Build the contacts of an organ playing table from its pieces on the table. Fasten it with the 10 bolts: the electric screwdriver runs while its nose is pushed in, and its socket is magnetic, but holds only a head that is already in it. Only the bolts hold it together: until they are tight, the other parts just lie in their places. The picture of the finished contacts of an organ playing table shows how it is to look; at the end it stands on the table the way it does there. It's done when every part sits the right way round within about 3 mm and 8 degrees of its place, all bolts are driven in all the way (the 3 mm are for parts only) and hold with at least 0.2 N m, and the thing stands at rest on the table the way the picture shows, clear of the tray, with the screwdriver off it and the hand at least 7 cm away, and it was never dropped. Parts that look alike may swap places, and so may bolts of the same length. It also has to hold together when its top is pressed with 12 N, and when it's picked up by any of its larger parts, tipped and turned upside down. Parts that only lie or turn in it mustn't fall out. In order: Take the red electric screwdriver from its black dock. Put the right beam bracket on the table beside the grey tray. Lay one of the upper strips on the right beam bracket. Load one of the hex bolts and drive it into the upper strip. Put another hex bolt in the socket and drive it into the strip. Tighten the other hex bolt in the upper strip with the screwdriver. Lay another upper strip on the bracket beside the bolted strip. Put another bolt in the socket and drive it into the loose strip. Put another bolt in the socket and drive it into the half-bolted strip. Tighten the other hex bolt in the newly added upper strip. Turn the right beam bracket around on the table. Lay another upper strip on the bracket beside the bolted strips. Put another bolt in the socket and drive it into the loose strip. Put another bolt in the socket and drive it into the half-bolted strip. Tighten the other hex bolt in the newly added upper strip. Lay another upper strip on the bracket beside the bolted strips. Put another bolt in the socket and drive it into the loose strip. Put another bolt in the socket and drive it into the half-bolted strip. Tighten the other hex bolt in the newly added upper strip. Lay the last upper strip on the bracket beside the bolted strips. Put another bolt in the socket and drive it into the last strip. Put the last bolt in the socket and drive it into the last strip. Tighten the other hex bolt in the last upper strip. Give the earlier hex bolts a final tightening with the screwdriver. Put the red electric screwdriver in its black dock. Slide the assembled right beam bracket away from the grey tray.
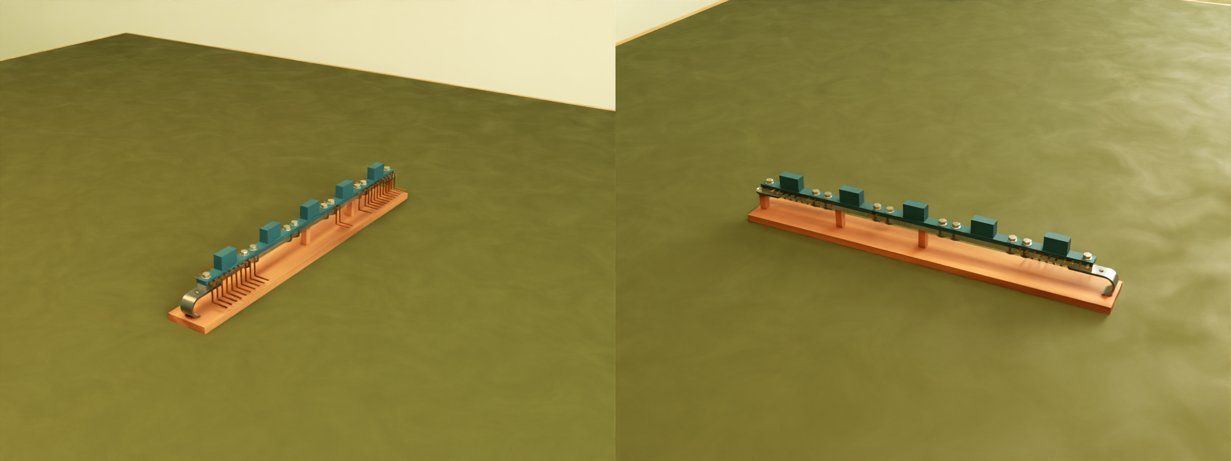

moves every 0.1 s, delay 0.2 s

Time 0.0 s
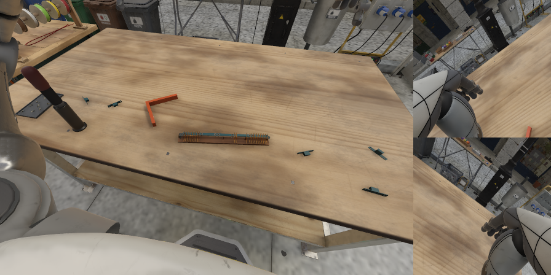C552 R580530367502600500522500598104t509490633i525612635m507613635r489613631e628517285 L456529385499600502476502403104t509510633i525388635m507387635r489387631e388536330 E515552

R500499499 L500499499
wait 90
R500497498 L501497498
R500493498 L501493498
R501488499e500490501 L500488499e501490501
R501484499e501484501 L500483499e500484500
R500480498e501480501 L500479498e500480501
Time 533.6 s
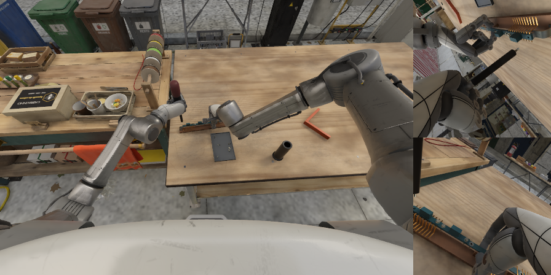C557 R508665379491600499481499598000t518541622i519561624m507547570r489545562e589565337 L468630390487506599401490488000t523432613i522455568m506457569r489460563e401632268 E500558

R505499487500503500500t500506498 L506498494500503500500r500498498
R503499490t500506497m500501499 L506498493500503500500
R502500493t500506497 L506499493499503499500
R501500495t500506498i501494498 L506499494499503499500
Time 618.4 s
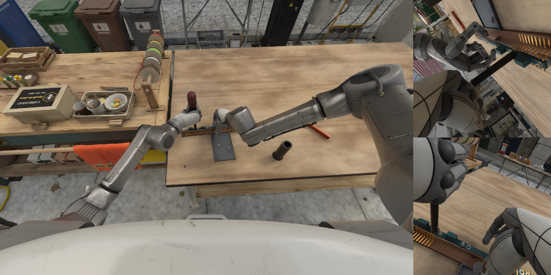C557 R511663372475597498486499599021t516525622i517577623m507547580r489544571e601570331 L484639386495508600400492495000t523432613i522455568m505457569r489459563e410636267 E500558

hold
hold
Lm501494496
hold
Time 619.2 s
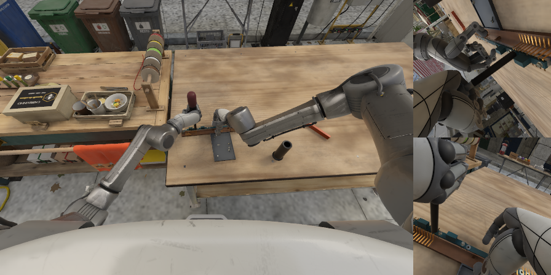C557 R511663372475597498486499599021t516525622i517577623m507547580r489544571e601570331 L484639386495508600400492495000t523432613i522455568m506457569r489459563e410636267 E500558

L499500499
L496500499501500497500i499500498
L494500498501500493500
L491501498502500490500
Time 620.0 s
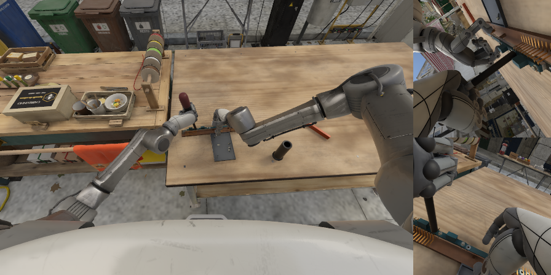C557 R511663372475597498486499599021t516525622i517577623m507547580r489544571e601570331 L480639385495507600400508495000t523432613i522455568m506457569r490459563e402633268 E500558

L487505497502500487500m499494496
L489505498502500488500
L491504498502500490500
L494502498502500493500
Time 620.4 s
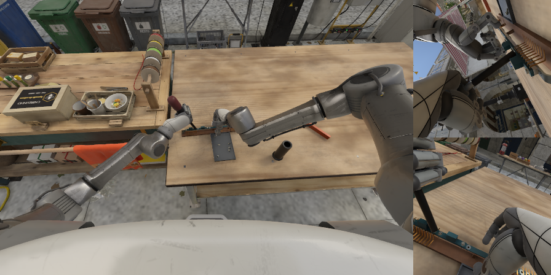C557 R511663372475597498486499599021t516525622i517577623m507547580r489544571e602570331 L475641385496505600404528495000t523432613i522455568m506457569r489460563e393626272 E500558

L496501499502500496500
L498498499m500494496
L499496499
L499494500
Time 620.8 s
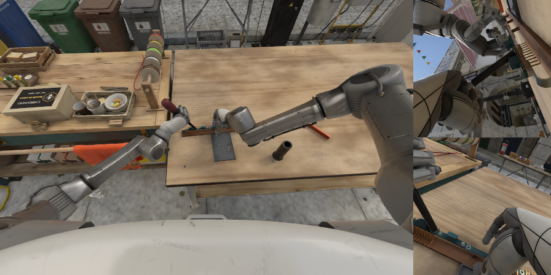C557 R511663372475597498486499599021t516525622i517577623m507547580r489544571e602570331 L473642384497503600408539496000t523432613i522455568m505457569r489460563e390624273 E500558

L499492500
L500493499i500500498m501494496
L500495498
L500497499
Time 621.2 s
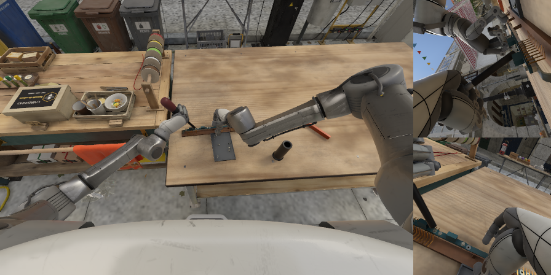C557 R511663372475597498486499599021t516525622i517577623m507547580r489544571e602570330 L473640384497503600408538496000t523432613i522455568m505457569r489459563e390624273 E500558

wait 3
Lr500495497
hold
hold
Lm499494496
hold
hold
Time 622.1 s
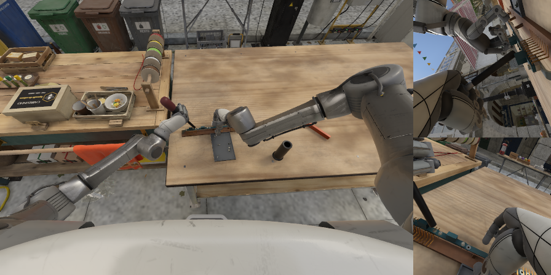C557 R511663372475597498486499599021t516525622i517577623m507547580r489544571e602570330 L473639384497503600408538496000t523432613i522455568m506457569r490459563e390624273 E500558

hold
hold
hold
Lm500494495
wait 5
Lm501494496
hold
hold
Lr499496496
hold
hold
hold
Lm499494496
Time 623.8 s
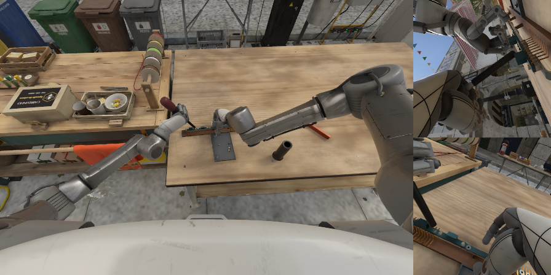C557 R511663372475597498486499599021t516525622i517577623m507547580r489544571e602570330 L473639384497503600408538496000t523432613i522455568m506457569r489460563e390624273 E500558

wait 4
Lr499495497
hold
hold
Li500501499
Lr500496497
Lm501494496
hold
hold
hold
Li500500498
hold
hold
hold
Lm499494496
L500498499
R500497499 L500495499
R500494499 L500491499
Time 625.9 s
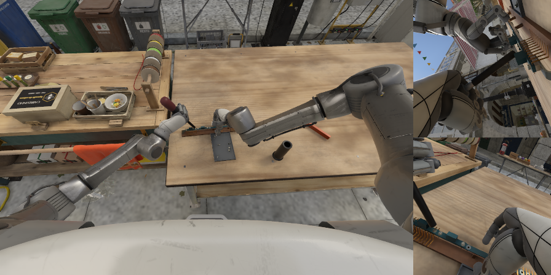C557 R511663372475597498486499599021t516525622i517577623m507547580r489544571e602570330 L473639384497503600408538496000t523432613i522455568m506457569r489459563e390624273 E500558

R500489499 L500485499e500501498
R500484499 L500481498
R500482499e500485504 L500482498
R501482499 L501486499
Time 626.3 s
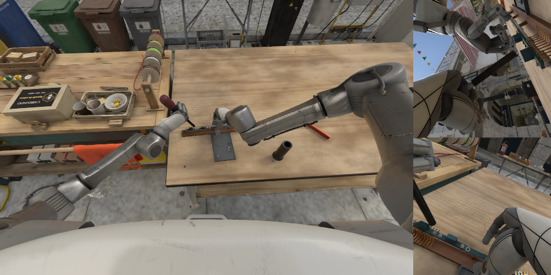C557 R511661372475597498486499599021t516525622i517577623m507547580r489544571e602568331 L472636384497503600407538496000t523432613i522455568m506457569r489459563e389624272 E500558

R501486499 L501492499
R500490499
R500494499 L500499499m501494496
hold
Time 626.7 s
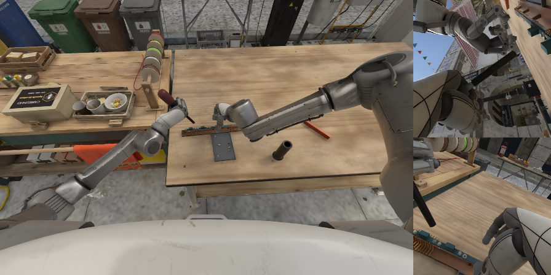C557 R511654372475597498486499599021t516525622i517577623m507547580r489544571e603562332 L473630384497503600408538496000t523432613i522455568m506457569r489459563e389624271 E500558

hold
hold
Li499500499
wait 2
L501498499e494491510
Lm499494496e489483518
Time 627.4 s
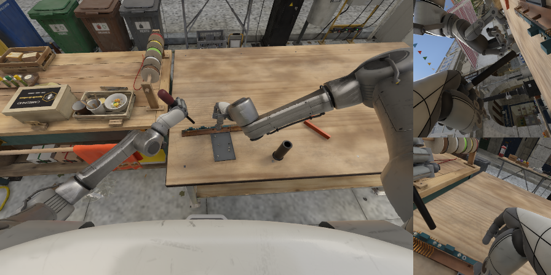C557 R511653372475597498486499599021t516525622i517577623m507547580r489544571e603561332 L472630384497503600408538496000t523432613i522455569m506457569r489459563e389624271 E500558

Li500500498e487480522
Le487479524
Le487476526
R501499499 Le489474528
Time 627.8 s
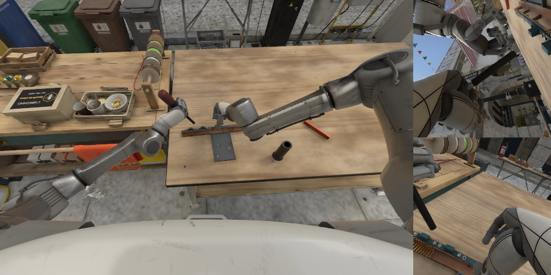C557 R511653372475597498486499599021t516525622i517577623m507547580r489544571e603561332 L473631384497503600408538496000t523432613i522455568m506457569r489459563e385619277 E500558

Le491472530
Le494474527
hold
L500499499
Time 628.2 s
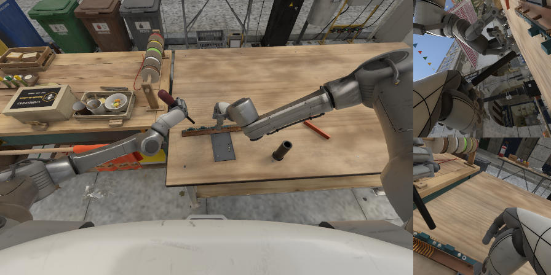C557 R511653372475597498486499599021t516525622i517577623m507547580r489544571e603561332 L473630384497503600408538496000t523432613i522455568m505456569r489459563e380607289 E500558

hold
Lm501494495
hold
hold
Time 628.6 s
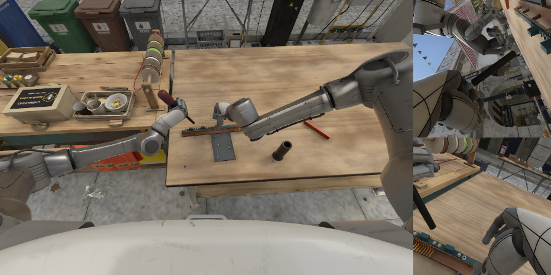C557 R511653372475597498486499599021t516525622i517577623m507547580r489544571e603561332 L472631384497503600408538496000t523432613i522455568m506456569r489459563e379604292 E500558

Re501505499
R500499499e508521491 Lm500494496
Re513536483
Re512542479
Re509544478
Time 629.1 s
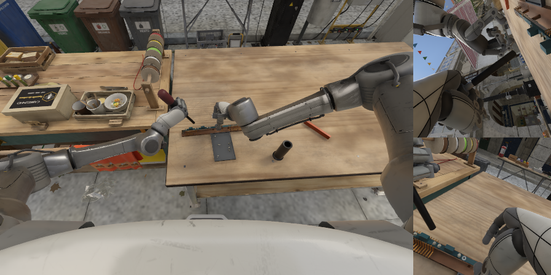C557 R511653372475597498486499599021t516525622i517577623m507547580r489544571e605565330 L472630384497503600408538496000t523432613i522455568m506457569r489459563e379604292 E500558

Re506545477
Re502546475
Re498546473 Lm499494496
Re493546472
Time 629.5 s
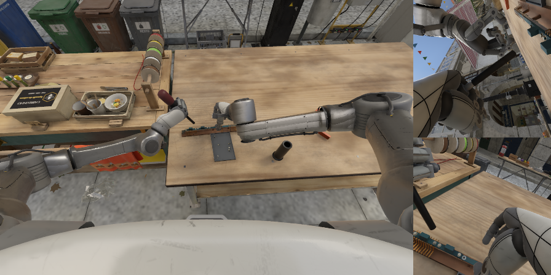C557 R511653372475597497486499599021t516525622i517577623m507547580r489544571e609583321 L472630384497503600407538496000t523432613i522455568m506456569r489459563e379604292 E500558

Re489546471
Re487539475 Lr500496497
hold
Li500500499
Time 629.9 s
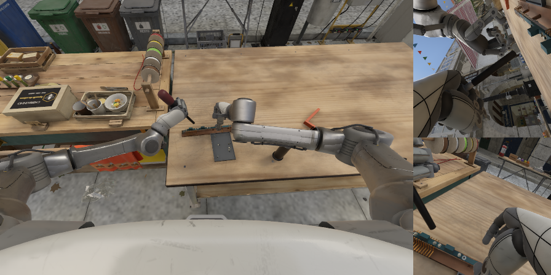C557 R511653372475597497486499599021t516525622i517577623m507547580r489544571e608602309 L472631384497503600407538496000t523432613i522455568m505456569r489459563e379604292 E500558

hold
hold
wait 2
Lm501494496
hold
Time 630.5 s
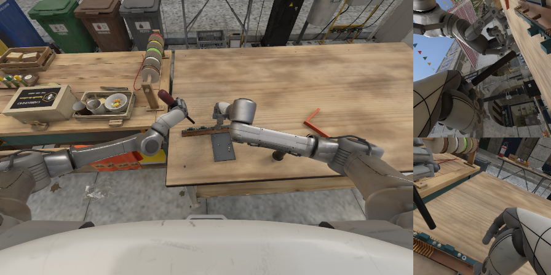C557 R511653372475597498486499599021t516525622i517577623m507547580r489544571e606607305 L472630384497503600408538496000t523432613i522455568m505456569r490459563e379604292 E500558

hold
Lr499496497
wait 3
Li500501498
Lm499495496
R501499499500499500500t500502500i500498500 L500496498499500501500
R500499499500494499500t501505500i501496500 L497489497499498502500
R499498499501487499500 L492481495499496503500
R499498500501478499500t501504500i501496500 L483474490499494504500e486493488
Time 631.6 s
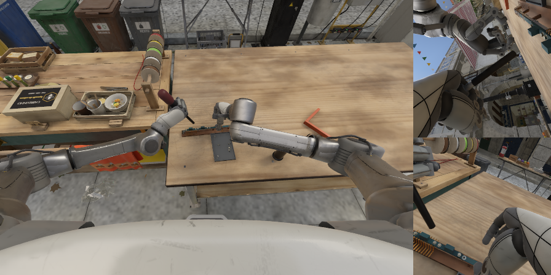C557 R511653372476597497485499599020t516526622i517576623m507547580r489544571e606607305 L472630384496503600407537496000t523432613i522455568m506457569r489459563e379604292 E500558

R499498500501472498500t500501500i500499500 L474470487498492505500
R498498500501468498500t500503499i500496499m500500499r500500499 L466472485498490506500
R498499500501467498500t500506499i500494498m500500496r500500497 L460477483498489507500e477483479
R498498500501467498500t500506499 L456482483498489507500i500500499
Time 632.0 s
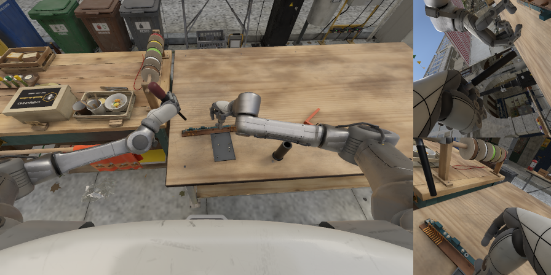C557 R510653372481598491452498588013t516530622i518572623m507547580r489544571e610598310 L462619380486504599406530485000t523432613i522455568m505457569r489459563e373601286 E500558

R498498500502466499500t500505499i501496499m500500496r500500497 L455486483498489506500
R498498500502466499500t499497501i499503502m500500502r500500503 L454488483498489506500e478476479
R498497500502467499500r500500503e479459529 L453491483498489506500m501494496
R498497500502467499500i499503502m500500502 L453493483497489506500
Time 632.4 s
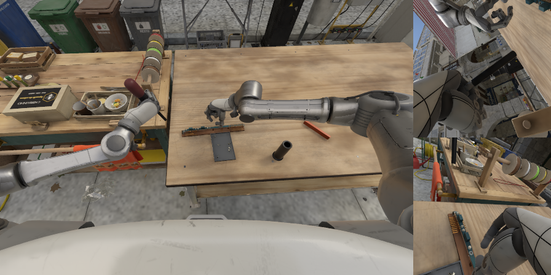C557 R509654372490599486415498553004t517536621i519566621m507547575r489544568e610580322 L443612373471505595407520470000t523432613i522455568m505457569r489459563e362592276 E500558

R498497499502467499500m500500502 L453495483497489506500e484472479
R497497498502466499500m500500502 L452496484497489506500r500496497
R497498497502465500500 L452498484496488506500
R497498497502466501500 L452500484496488506500e490471484
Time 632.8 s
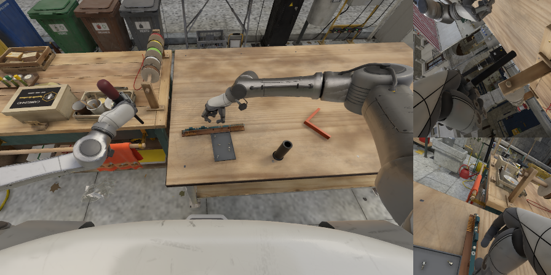C557 R509653372498599487400499507011t517532622i518570624m507547579r489544571e602568331 L421609366456506590411510456000t523432613i522455568m506456569r489459563e353579266 E500558

R498499497502466501500 L453501485496488506500
R498499497502466500500 L455502486495487506500i499500499
R498499497502466500500 L461502487495487506500m499495497
R498499498502466501500e461501509 L472502490496490504500
